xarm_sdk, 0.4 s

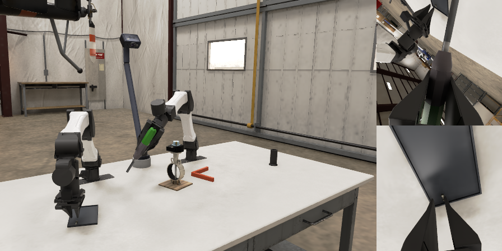R 442 -508 33, 4 -2 -100, 52 85 0, 18. L 383 -221 202, 54 -76 -36, 56 64 -52, 30. Camera 1438 -815 511, -77 61 -17, 62 79 2
right.set_servo_cartesian([442.3, -507.9, 32.9, 179.8, 2.5, 148.6])
right.set_gripper_position(204)
left.set_servo_cartesian([383.3, -220.9, 201.8, -124.2, 50.7, -172.6])
left.set_gripper_position(343)

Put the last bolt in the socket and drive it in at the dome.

right.set_servo_cartesian([442.4, -507.6, 29.6, 179.8, 2.2, 148.7])
left.set_servo_cartesian([383.3, -221.3, 202.3, -124.1, 50.7, -172.5])
left.set_gripper_position(230)
